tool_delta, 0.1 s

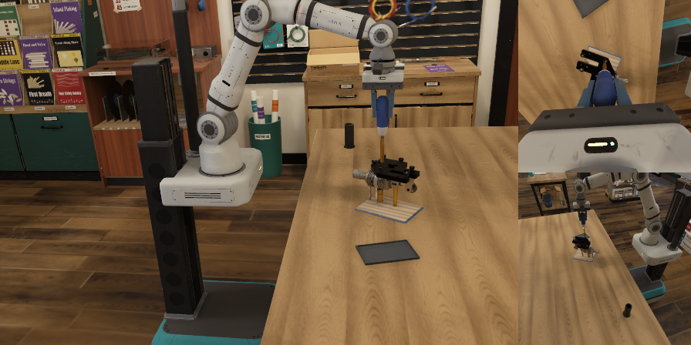R 329 428 1452, 0 100 -2, -96 1 29, 34. Base. Camera 758, -3 38 93, 100 7 0

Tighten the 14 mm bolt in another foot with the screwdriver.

R503502502500500499467
